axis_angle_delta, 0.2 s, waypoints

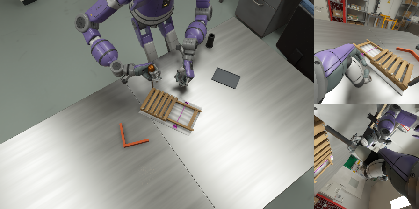R 388 -269 181, 97 25 -3, -25 97 -5, 0, tips 36 65 102, 20 37 70, 5 35 70, -9 32 64. L 393 -159 56, 0 -71 -71, -100 0 0, 3, tips 17 -34 107, 18 -60 107, 6 -43 74, -10 -40 66. Base. Camera 899 -590 1100, -39 22 -89, 55 84 -3

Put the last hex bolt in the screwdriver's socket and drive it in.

right position: 0.0 0.0 0.0; rotation: -0.65 0.59 0.48 0.5; thumb: -0.1 0.4 -0.3; index: 0.1 0.9 -1.5; middle: 0.0 1.0 -1.4; ring: -0.1 1.2 -1.0
left position: 0.0 0.0 0.0; gripper: 0.3; thumb: 0.0 0.0 0.0; index: 0.0 0.0 0.0; middle: 0.0 0.0 0.0; ring: 0.0 0.0 0.0
